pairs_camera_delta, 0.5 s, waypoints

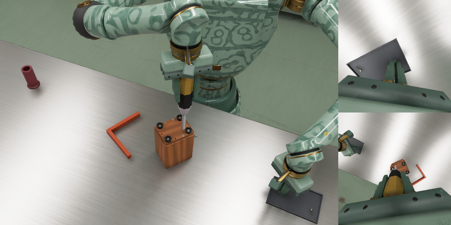R 41 -43 819, 3 73 69, -97 19 -16, 33. L 338 229 997, 0 63 78, -43 -70 57, 4. Base. Camera 933, 0 -63 -78

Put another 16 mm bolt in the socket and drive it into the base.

R: position x=+0 y=+0 z=-1 rotation rx=+0.0 ry=+0.1 rz=-0.1 grip=-33 | L: position x=+1 y=+2 z=+1 rotation rx=+0.1 ry=+0.4 rz=-0.2 grip=-1 | base forward=+0 left=+0 turn_left=+0.0
